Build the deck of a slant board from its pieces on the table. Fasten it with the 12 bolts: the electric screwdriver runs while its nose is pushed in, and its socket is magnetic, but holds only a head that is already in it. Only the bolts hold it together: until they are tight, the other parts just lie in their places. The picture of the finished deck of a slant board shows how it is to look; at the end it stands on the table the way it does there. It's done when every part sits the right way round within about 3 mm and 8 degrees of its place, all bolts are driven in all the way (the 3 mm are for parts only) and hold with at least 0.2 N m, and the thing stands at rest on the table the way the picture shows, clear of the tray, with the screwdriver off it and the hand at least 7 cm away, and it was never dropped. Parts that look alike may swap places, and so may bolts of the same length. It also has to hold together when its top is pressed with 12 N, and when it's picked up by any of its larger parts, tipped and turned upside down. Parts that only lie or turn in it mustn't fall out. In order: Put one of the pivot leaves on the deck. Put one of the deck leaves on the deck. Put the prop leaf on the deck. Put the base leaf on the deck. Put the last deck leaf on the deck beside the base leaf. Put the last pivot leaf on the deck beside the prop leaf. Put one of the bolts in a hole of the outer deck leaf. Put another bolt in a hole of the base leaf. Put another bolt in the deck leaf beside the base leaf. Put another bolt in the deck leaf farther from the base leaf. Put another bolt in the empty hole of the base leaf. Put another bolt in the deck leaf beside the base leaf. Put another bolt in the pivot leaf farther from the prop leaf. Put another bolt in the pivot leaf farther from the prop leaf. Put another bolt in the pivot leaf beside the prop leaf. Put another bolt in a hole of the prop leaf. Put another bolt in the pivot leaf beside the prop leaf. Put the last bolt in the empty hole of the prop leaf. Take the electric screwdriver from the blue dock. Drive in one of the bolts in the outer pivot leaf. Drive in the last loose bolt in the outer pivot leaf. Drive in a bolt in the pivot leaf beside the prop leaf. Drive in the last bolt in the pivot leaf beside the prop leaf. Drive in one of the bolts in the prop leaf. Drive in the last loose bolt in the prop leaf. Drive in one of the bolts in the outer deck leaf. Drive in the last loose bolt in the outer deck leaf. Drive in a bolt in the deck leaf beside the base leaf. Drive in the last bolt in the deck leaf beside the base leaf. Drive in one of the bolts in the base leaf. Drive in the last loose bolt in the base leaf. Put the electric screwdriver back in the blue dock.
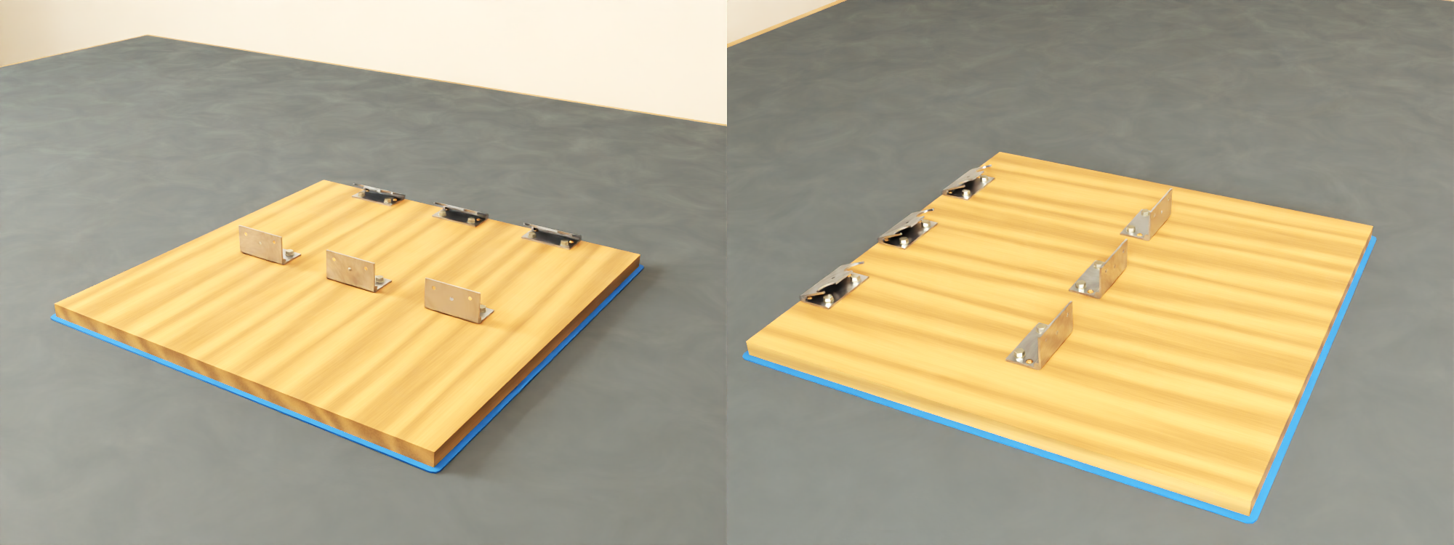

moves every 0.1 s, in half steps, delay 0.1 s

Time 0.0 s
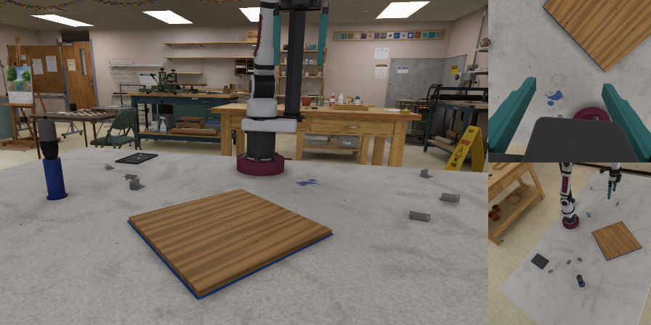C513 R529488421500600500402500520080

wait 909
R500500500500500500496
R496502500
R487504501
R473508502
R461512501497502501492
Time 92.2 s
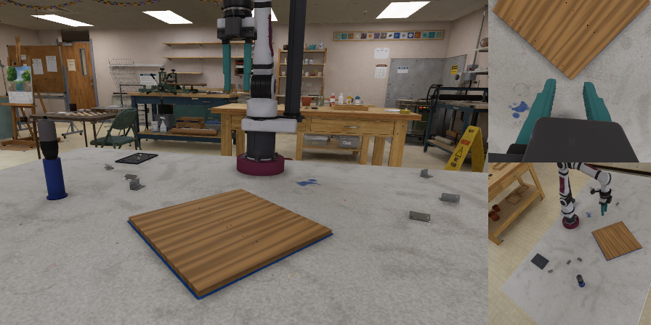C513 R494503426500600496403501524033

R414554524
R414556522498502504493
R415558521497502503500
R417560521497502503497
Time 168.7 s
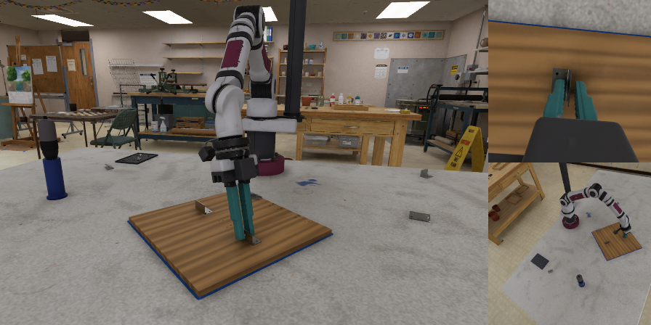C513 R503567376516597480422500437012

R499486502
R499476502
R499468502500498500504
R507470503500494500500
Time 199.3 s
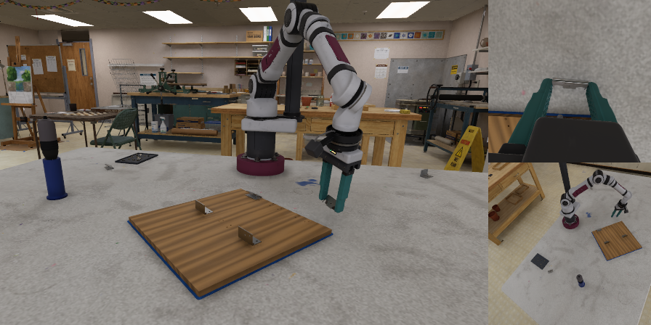C513 R549563409489597522547525415041

R474496489471494559500
R474498489467492558500
R474496489464490554500
R474496489461486551500
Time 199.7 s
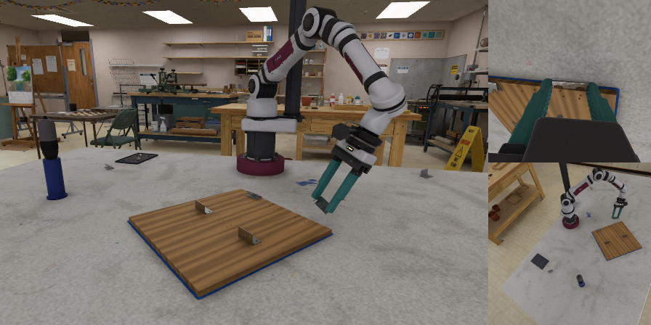C513 R543562406448585500540524411041

R474498489460482548500
R474498489458478543500
R476500490458474537500
R478500491464474528500
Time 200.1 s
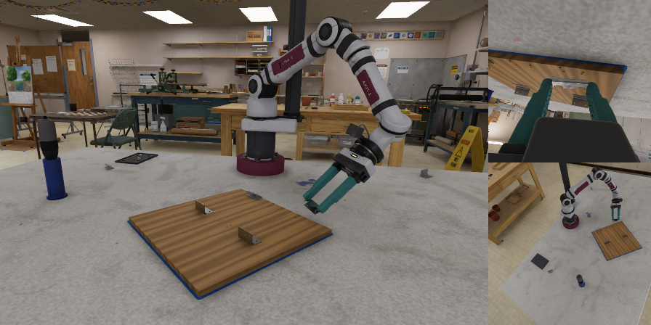C513 R537561403425558468546511412041

R479500493472474521500
R484504496479478515500
R490508498486486507500
R494512499492492503500
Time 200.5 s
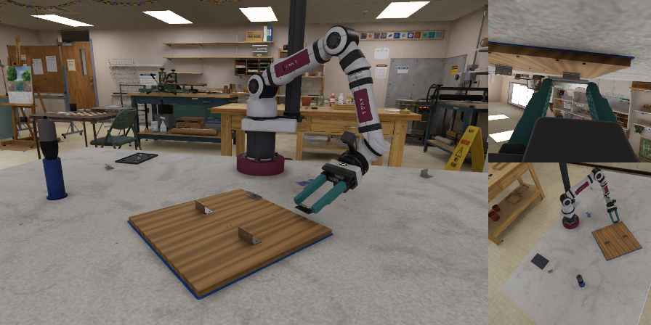C513 R533562401426539445560501420041

R496512498
R500512500499498502500
R500510500
R500506500
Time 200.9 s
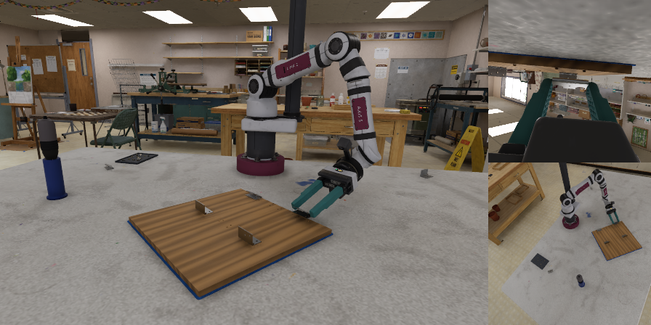C513 R533564401427536442563500422041

R500504500501500498500
hold
hold
hold
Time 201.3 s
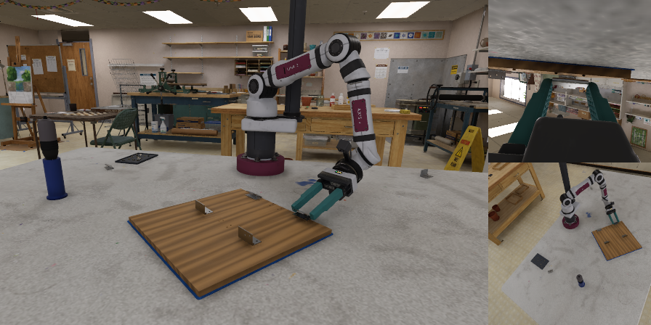C513 R533565401428537442563500422041

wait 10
R498502499
R498504499
R498504499
R500504500
R500504500
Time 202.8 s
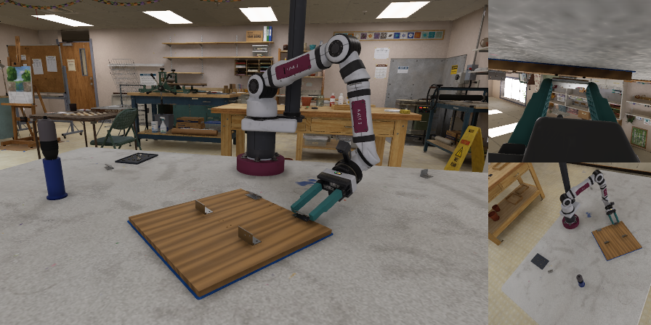C513 R533566401428537442563500422041

R500504500
R500504500
R500506500
hold
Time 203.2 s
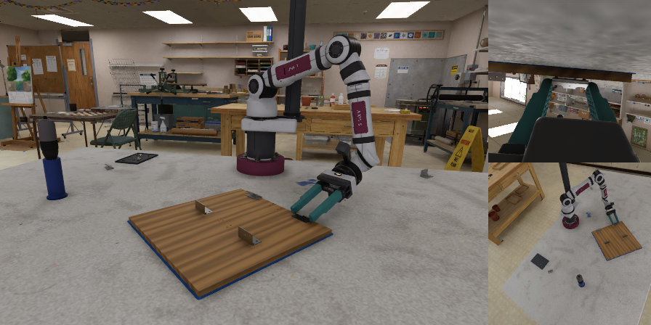C513 R533566401428537442563499422041

hold
hold
hold
hold
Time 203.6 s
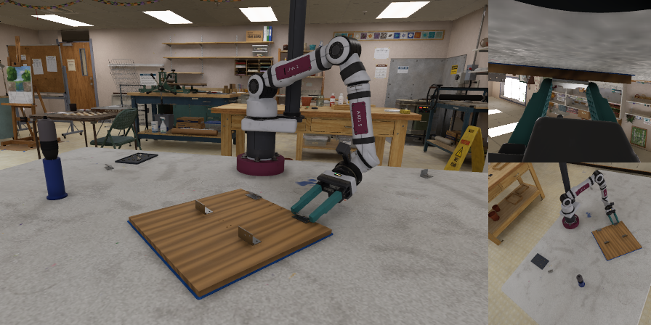C513 R533567401427537442563500422041

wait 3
R498502499500500500515
R498502499500500500511
hold
hold
